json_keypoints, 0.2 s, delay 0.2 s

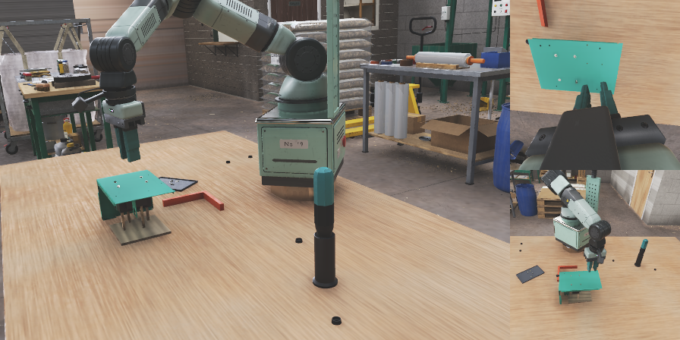R 309 412 212, 1 -8 -100, -86 51 -6, 22. Camera -294 1335 479, 30 -91 -29, -95 -30 -5
{"arm": {"points": [307.5, 422.0, 331.8, 327.1, 401.3, 213.3, 291.4, 422.5, 211.0]}}

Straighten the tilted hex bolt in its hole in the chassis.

{"arm": {"points": [363.3, 398.2, 286.1, 386.0, 396.3, 166.5, 346.8, 410.1, 166.1]}}
